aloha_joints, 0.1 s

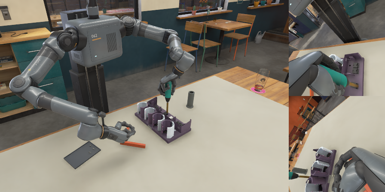R joints 7 62 -28 101 122 -42 30, 487 -178 108, -23 95 -19, 87 11 -49, 0, tips 18 38 107, 24 50 109, 6 44 67, -13 41 60. L joints 56 53 -56 100 106 -91 -97, 495 128 166, 13 -1 -99, 86 50 11, 28, tips 17 -26 123, 26 -70 124, 6 -69 124, -14 -43 56. Torso joints 684. Base. Camera 1042 -695 731, -57 64 -51, 75 66 -1
[0.980, 0.923, -0.980, 1.752, 1.853, -1.584, -1.685, 0.29, 0.017, -0.026, 0.123, 0.026, -0.070, 0.124, 0.006, -0.069, 0.124, -0.014, -0.043, 0.056, 0.123, 1.079, -0.489, 1.771, 2.124, -0.737, 0.515, 0.00, 0.018, 0.038, 0.107, 0.024, 0.050, 0.109, 0.006, 0.044, 0.067, -0.013, 0.041, 0.060, 0.684, 0.000, 0.000, 0.000]

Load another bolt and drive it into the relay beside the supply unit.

[0.977, 0.918, -0.985, 1.743, 1.850, -1.582, -1.692, 0.13, 0.020, -0.051, 0.115, 0.027, -0.057, 0.121, 0.005, -0.057, 0.120, -0.013, -0.042, 0.057, 0.022, 1.023, -0.470, 1.847, 2.168, -0.602, 0.556, 0.00, 0.019, 0.040, 0.106, 0.024, 0.048, 0.107, 0.006, 0.045, 0.067, -0.013, 0.042, 0.060, 0.683, 0.000, 0.000, -0.001]
